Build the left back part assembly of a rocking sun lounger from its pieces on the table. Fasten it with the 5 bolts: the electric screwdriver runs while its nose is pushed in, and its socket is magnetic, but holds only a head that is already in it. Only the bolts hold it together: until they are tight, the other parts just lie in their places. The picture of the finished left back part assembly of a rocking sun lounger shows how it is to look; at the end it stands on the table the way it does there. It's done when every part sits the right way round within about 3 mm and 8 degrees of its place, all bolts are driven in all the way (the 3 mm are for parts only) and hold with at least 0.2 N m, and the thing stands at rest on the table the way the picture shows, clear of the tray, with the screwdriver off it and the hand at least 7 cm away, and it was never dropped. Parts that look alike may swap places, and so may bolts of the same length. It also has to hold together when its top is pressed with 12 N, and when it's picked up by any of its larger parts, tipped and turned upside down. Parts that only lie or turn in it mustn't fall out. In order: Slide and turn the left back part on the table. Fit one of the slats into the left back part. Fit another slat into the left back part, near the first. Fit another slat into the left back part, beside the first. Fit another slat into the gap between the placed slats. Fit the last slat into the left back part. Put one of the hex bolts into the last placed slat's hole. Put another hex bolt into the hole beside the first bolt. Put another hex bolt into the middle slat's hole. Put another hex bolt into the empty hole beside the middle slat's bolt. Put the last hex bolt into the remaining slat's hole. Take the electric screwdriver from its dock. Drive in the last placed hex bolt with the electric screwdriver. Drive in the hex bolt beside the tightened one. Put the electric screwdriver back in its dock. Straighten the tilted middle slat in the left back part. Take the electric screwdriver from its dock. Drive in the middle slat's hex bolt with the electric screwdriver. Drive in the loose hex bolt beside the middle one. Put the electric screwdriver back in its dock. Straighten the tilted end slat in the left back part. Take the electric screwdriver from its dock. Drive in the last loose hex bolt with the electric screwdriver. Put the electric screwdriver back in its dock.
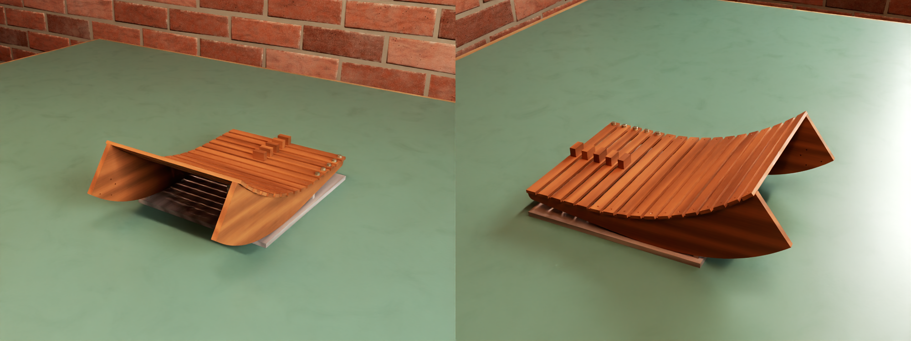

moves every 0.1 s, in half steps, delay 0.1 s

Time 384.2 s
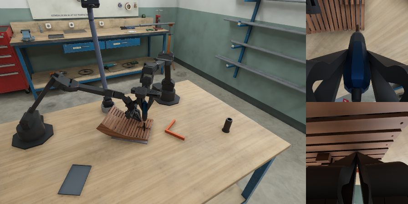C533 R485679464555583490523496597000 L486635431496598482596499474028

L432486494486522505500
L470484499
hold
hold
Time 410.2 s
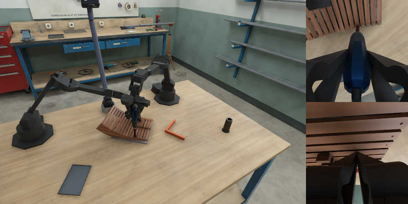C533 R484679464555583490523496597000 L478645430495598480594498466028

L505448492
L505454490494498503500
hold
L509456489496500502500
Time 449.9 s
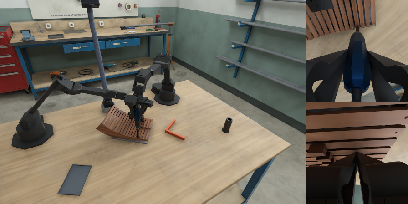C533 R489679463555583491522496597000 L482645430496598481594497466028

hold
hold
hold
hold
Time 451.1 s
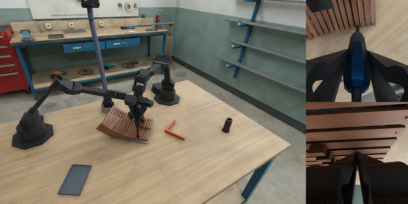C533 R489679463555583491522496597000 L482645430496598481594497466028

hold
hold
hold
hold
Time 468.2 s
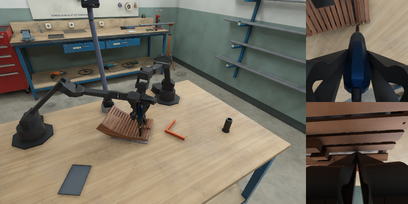C533 R492680462554583490523497597000 L485640428495598481594498466028

R507442491
R507438493
R506434497501500490500
R506428502
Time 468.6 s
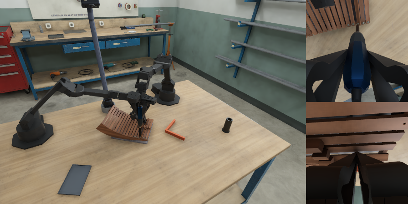C533 R492679462554584490523497597000 L485640428495598481594498466028

R505422506503498488500
R505416510
R505408512
R505414512
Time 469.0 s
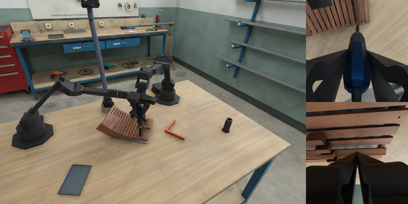C533 R492676462554583490523496597000 L485640428495598481594498466028

hold
hold
R511430511
hold
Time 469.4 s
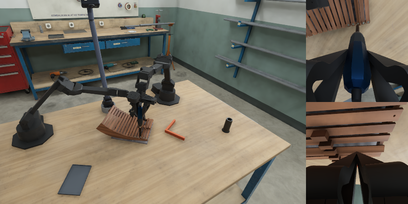C533 R491675462553584490523497597000 L485640428495598481594498466028

hold
hold
hold
hold
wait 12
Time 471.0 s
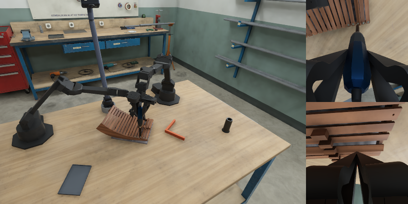C533 R491674462554584490523497597000 L485640428495598481594498466028

hold
hold
hold
hold
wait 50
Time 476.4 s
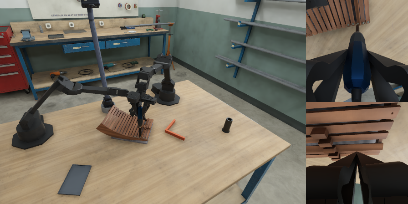C533 R491673463554584490523497597000 L485640428495598481594498465028

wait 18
R508438503 L500464496
R503432492501496490500 L504446496494498503500
R500426480503488488500 L522426500494492503500
R497422464506472480500 L555410513494480505500
R499426446508462473514 L592412522496466506500
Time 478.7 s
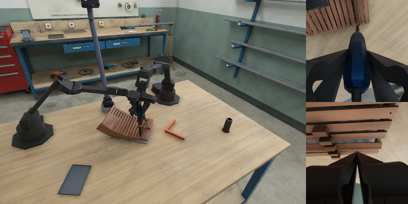C533 R490672463555584493518497598000 L486636428496598482594498466028

R500430432511460469507 L626418527494456505500
R500434432511466467506 L648428533494448503500
R497434440513470469500 L656444535496446502500
R498432452513474469506 L655450537496444502500
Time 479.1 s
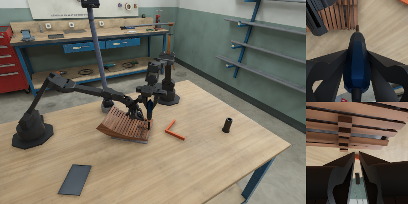C533 R489669454563577510494493600008 L504631432499599483599499489028

R498434458513476469500 L653448541496444502500
R498436458512478471500 L651446541496444502500
R498442458512480471500 L649446543494442501500
R496452455512480473500 L649444541494442499500
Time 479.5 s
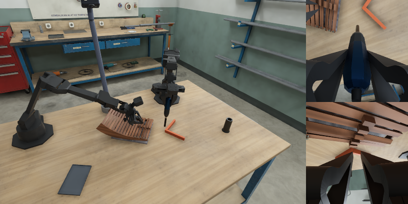C533 R488667448567570523478490597012 L524629437503599486599499515028

R496470453514480473500 L649440537490442499500
R494482449514476473505 L650444535490442497500
R495484443515474469500 L650456533492440497500
R494486433515470465500 L650466533494440496500
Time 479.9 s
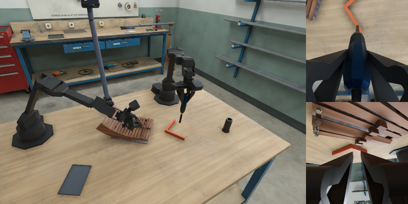C533 R487665441571559538460489591016 L550625443508599489588498548028

R492476425514466457497 L652468533492440495500
R494474425512468455500 L654470533490440495500
R499482438509478463500 L654474533491440493500
R506488458506488472500 L654472533491440493500
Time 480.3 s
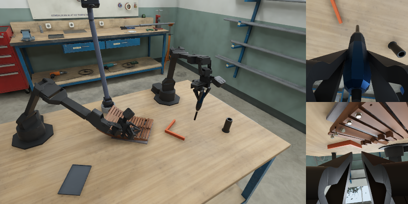C533 R485667432572545553443493582014 L570624448512599492571497571028

R507488483 L650470533491442491500
L648468533491442491500
L648464531491444491500
L648464531489446489500
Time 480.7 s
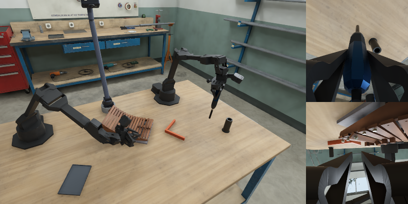C533 R485669428572537559439495579014 L596623454517598496541497591028

L644464532489448489500
L628472533489454489500
L596482530489466489500
L560500523491478491500
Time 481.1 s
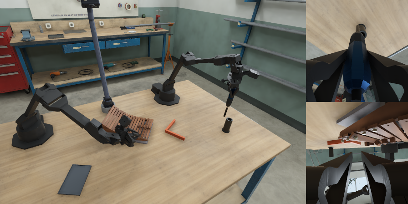C533 R485669428572537559439495579014 L617622459521598499515498599028

L533522511
L514544503
L506550502
L502540504
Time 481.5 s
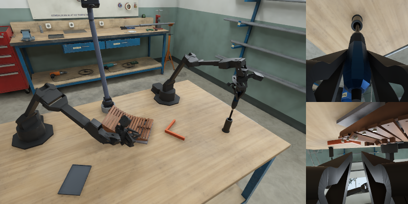C533 R485669428572537559439495579014 L623630461522598500509498600028

L504528504491500491500
L504512504
L504490504
hold
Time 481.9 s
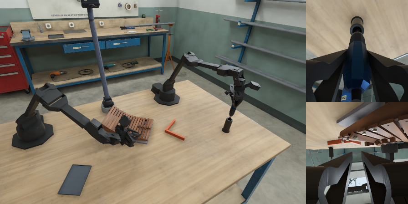C533 R485669428572537559439495579014 L623642461522598500510498600028

hold
hold
hold
L502456504
L498462502493500493500
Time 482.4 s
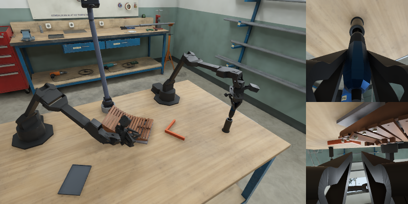C533 R485669428572537559439495579014 L623644461522598500510498599028

L494468498
L494474498
L494476496491502491500
L494480496
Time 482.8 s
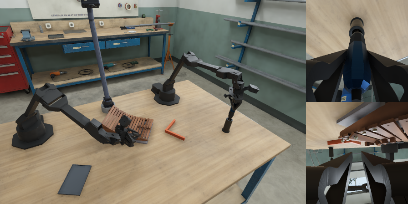C533 R485669428572537559439495579014 L623646461522598500510498600028

L496482496
L498486498493500493500
L500490498494500496500
hold
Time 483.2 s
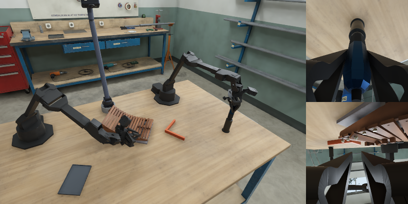C533 R485669428572536559439495579014 L623650460523597499511498599028

L500480498
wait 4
L500472498
L504468498494500496525
hold
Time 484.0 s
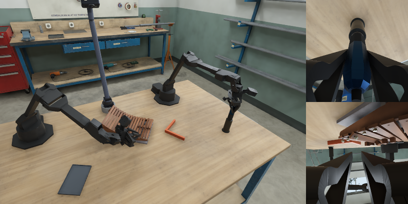C533 R485669428572536559439495579014 L623651460523597499511498599028

hold
hold
hold
hold
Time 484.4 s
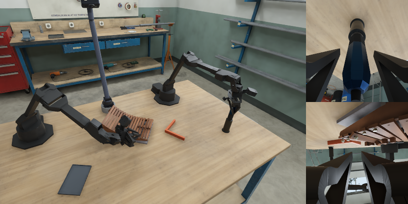C533 R485669428572536559439495579014 L623651461522597499511498599053

L506466497
L502450496493502493500
L496428496491502491503
L490404495
L484384495
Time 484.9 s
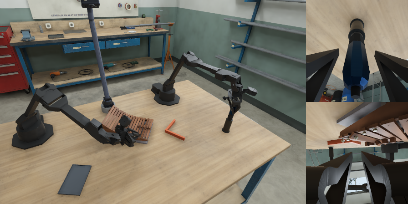C533 R485669428572536559439495579014 L622648461522597500510498599056

L482378494491502493500
L482388494494502496500
L484398497
L488410499
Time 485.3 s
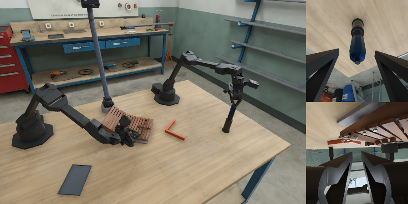C533 R485669428572536559439495579014 L620637461523597499510498599056

L490432497
L494452498
hold
hold
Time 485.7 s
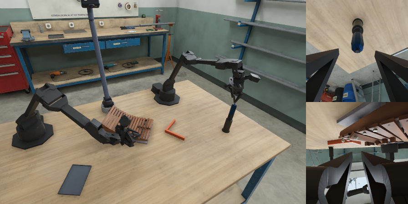C533 R485669428572536559439495579014 L619630461523597499510499599056

hold
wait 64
L496472498
L488450501495506494500
L472432504495516492500
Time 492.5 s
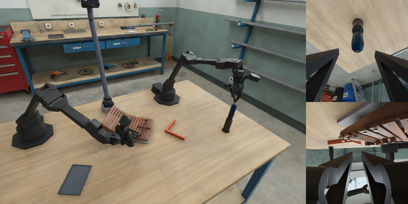C533 R485669428572536559439495579014 L619629461523597499511498599056

L440444501499536490500
L406462498503556488500
L376492496511574489500
L362512492515582489503
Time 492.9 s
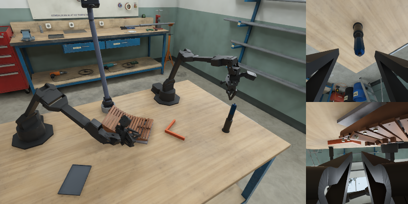C533 R485669428572536559439495579014 L608627461525597498534493594056

L360516494515586489500
L364516497515586489491
L368514499515586489500
L372516499515586489484
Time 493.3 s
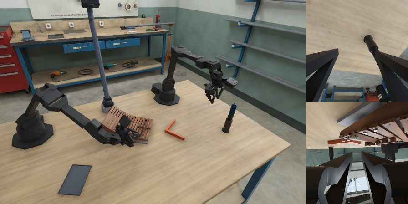C533 R485669428572536559439495579014 L587633459527596497573482566049

L372514499515586489500
L374514497517586487494
L374512497517586487500
L372516495517586487496
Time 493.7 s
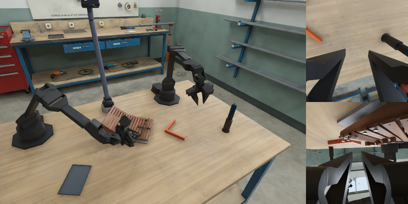C533 R485669428572536559439495579014 L569638458528596495592474529035

L374524491519584490500
L374532489523584490500
L377534488523584490500
L379540488525586488500
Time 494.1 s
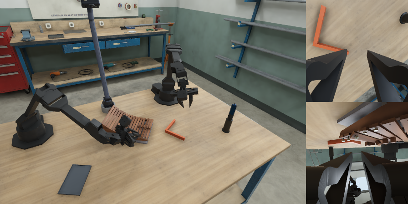C533 R485669428572536559439495579014 L547645456531595494591469474031

L378542490525584488500
L376540492523584488503
L372536493523584490500
L368530491523584490496
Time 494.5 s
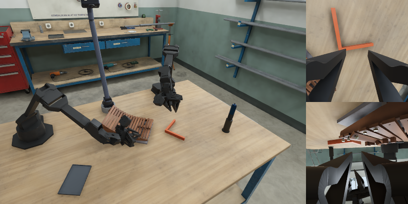C533 R485669428572536559439495579014 L531651454533594493571470437034

L366530493523584488500
L362524488521584488500
L359522488523584488500
L359520486523582490500
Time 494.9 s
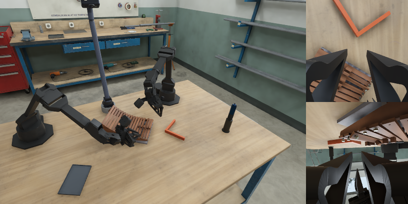C533 R485669428572536559439495579014 L510658454535593492533480408030

L362522488523576490500
L376526490519568492500
L412536495513546493500
L452542498506526497500
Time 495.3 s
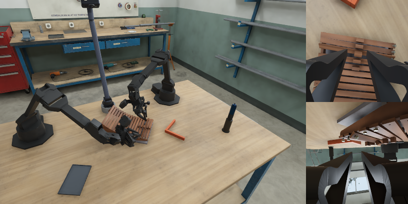C533 R485669428572536559439495579014 L489665453538592491488495401030

L482528496
hold
L498500496
hold
